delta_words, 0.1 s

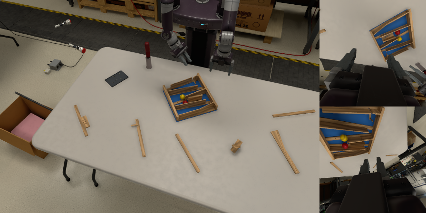R 128 1121 1238, 55 79 -27, 71 -27 65, 24. L 299 1042 1071, 0 100 0, -94 0 34, 94. Base. Camera 1372, -3 78 62, 100 4 0

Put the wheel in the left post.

R right 2 down 14 near 25 tipaway 5 cw 17 tipright 9 close 1 L right 0
